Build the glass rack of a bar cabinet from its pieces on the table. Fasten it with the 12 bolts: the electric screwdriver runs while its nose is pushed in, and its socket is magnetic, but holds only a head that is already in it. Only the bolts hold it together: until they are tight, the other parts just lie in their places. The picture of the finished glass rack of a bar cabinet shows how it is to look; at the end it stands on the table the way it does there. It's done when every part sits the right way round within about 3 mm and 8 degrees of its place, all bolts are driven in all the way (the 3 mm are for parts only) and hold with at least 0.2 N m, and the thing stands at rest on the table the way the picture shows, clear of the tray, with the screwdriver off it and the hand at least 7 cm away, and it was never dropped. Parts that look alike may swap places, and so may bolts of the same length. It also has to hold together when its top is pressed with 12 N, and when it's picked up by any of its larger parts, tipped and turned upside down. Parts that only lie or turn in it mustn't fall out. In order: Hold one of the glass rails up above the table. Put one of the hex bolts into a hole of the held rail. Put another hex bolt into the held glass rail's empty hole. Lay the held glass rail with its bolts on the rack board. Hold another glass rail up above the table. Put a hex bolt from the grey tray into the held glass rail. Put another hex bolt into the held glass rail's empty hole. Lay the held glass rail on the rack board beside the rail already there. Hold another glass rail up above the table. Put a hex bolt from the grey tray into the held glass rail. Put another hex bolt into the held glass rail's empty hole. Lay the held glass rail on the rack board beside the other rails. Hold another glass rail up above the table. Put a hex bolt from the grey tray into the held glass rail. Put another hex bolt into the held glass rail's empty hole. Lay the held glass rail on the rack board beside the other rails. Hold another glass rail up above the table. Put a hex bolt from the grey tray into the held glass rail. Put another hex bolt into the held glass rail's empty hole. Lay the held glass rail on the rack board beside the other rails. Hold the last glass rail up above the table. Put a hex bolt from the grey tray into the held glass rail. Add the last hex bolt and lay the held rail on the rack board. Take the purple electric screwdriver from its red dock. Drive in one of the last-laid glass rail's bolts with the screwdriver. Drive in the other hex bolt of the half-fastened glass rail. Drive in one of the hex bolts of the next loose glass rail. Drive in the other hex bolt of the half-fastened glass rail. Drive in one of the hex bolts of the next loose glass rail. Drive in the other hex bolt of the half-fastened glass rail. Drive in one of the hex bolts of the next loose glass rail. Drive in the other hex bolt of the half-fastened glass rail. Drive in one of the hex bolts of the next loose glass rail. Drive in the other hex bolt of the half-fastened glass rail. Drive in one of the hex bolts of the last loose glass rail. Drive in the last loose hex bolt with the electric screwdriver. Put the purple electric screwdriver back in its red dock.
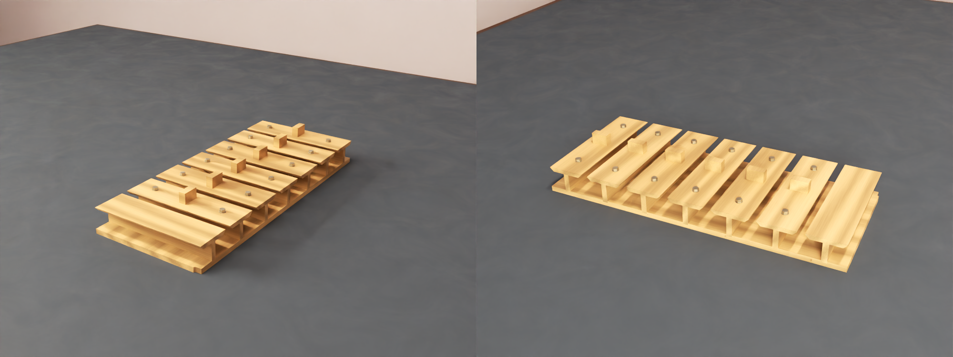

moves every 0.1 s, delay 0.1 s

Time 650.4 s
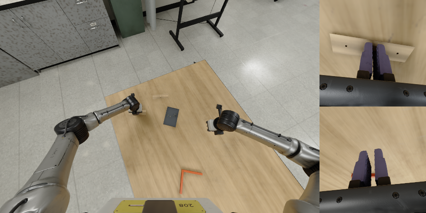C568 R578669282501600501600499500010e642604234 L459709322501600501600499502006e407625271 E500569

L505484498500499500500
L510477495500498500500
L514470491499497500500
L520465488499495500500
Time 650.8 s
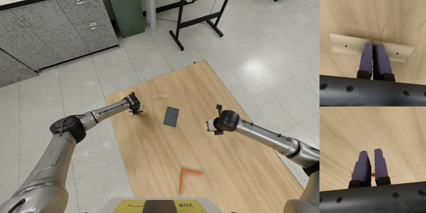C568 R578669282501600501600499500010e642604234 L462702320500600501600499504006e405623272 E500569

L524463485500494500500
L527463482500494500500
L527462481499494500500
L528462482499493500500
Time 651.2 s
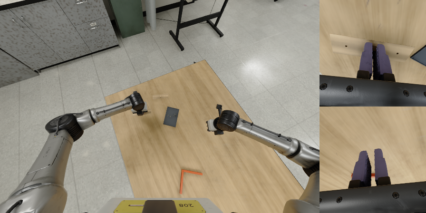C568 R578669282501600501600499500010e642604234 L472686313500600501599499512006e403620273 E500569

L528463484499493500500
L526467485499494500500
L522471487499495500500
L516477490499496500500
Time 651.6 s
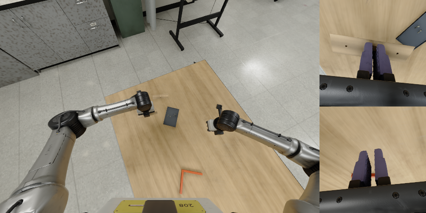C568 R578669282501600501600499500010e642604234 L484670306500600500597500523006e408618277 E500569

L511483493500497500500
L507489497
L503495499
L501499500
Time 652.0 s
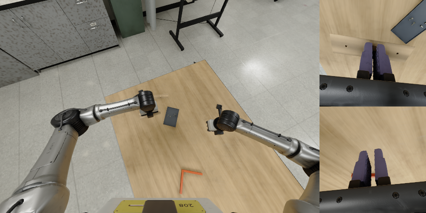C568 R578669282501600501600499500010e642604234 L488665304500600500597500525006e410617279 E500569

hold
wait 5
B499500503
B495498515
B490495533
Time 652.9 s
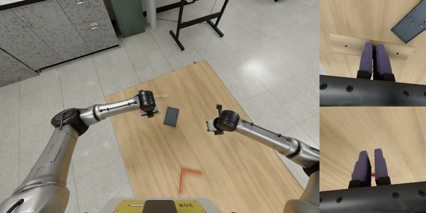C568 R577668283501600501600499501010e641604236 L487665303500600500596500526006e409617277 E500569

B484493550
B480492560
B480493562
B482494556
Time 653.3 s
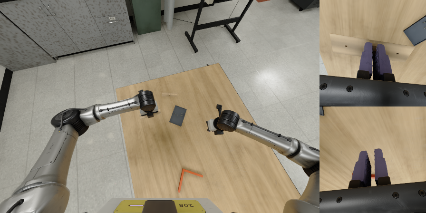C568 R573672280501600500600499505010e639607237 L482668298500600500595500530006e405620269 E500569

B486496542
B491499524
hold
hold
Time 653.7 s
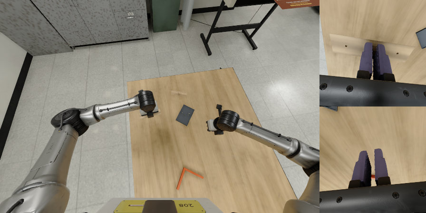C568 R573665287501600500600499502010e638600241 L483661307500600500596500527006e405614281 E500569

hold
hold
hold
hold
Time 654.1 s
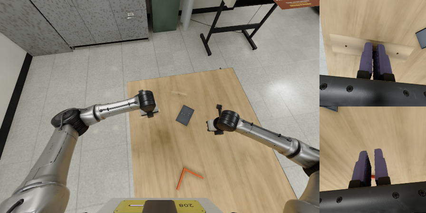C568 R573665287501600501600499501010e638600241 L483661308500600500596500527006e406614281 E500569

hold
hold
hold
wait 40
R497503503500502499500
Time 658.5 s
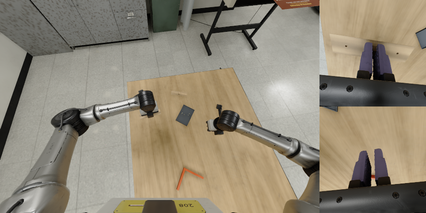C568 R573665288501600501600499501010e638600241 L483661308500600500596500527006e406614281 E500569

R494507508501505498500
R488513515501509497500
R482518521501512497500
R477522528502516495500
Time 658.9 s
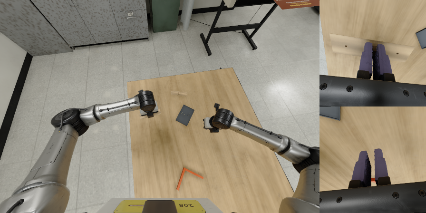C568 R569670293504600501599496489010e632607246 L483661308500600500596500527006e406614281 E500569

R474525533504519494500
R472527535504520494500
R471529536505520494500
R472530535505520494500
